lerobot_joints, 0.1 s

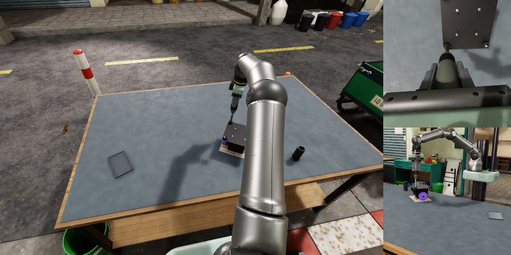R joints 23 57 9 50 -6 72 -76, 705 -221 264, 4 2 -100, -87 50 -3, 35. Torso joints 587. Base. Camera 11 135 841, 69 -13 -71, -18 -98 0
{"j1.pos": 22.9, "j2.pos": 56.9, "j3.pos": 9.3, "j4.pos": 50.2, "j5.pos": -6.3, "j6.pos": 71.5, "j7.pos": -76.2, "grip.pos": 32, "t1.pos": 587.4, "forward.pos": 0.0, "left.pos": 0.0, "turn_left.pos": 0.0}

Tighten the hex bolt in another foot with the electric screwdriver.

{"j1.pos": 22.9, "j2.pos": 57.2, "j3.pos": 9.3, "j4.pos": 50.3, "j5.pos": -6.3, "j6.pos": 71.4, "j7.pos": -76.2, "grip.pos": 24, "t1.pos": 587.1, "forward.pos": 0.0, "left.pos": 0.0, "turn_left.pos": 0.0}
